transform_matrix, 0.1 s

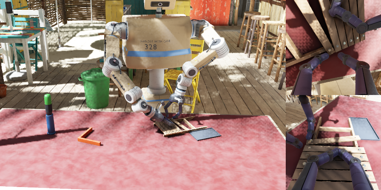R 392 0 35, -15 80 -58, 98 18 0, 0, tips 0 6 140, 0 7 147. L 302 20 36, -2 -31 -95, -7 -95 31, 22, tips 0 19 146, 0 -19 146. Base. Camera 1882 -447 828, -91 17 -37, 18 98 0
right matrix: -0.102 0.983 -0.152 0.392 0.568 0.183 0.802 0.000 0.817 -0.004 -0.577 0.035; gripper: 0.000; thumb: 0.000 0.006 0.140; index: 0.000 0.007 0.147
left matrix: 0.997 -0.072 -0.023 0.302 -0.075 -0.949 -0.306 0.020 0.000 0.306 -0.952 0.036; gripper: 0.022; thumb: 0.000 0.019 0.146; index: 0.000 -0.019 0.146
base: 0.000 0.000 0.000

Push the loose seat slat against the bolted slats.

right matrix: -0.102 0.983 -0.152 0.392 0.570 0.183 0.801 0.000 0.815 -0.005 -0.579 0.033; thumb: 0.000 0.018 0.132; index: 0.000 -0.028 0.123
left matrix: 0.997 -0.072 -0.023 0.302 -0.075 -0.949 -0.306 0.020 0.000 0.307 -0.952 0.036; thumb: 0.000 0.020 0.146
